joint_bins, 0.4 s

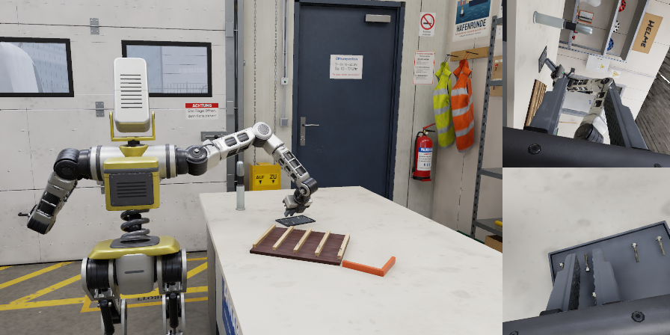R joints 131 61 104 87 -97 -84 24, 169 -625 798, 69 17 -71, 24 -97 0, 15. L joints 22 29 -11 111 -65 71 35, 399 73 971, 0 -100 0, 0 0 100, 40. Torso joints 310. Base. Camera -1454 -124 1301, 96 -20 -17, -20 -98 0

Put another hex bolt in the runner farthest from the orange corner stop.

125 135 138 126 129 137 124 35 128 128 128 128 128 128 128 93 128 128 128 128
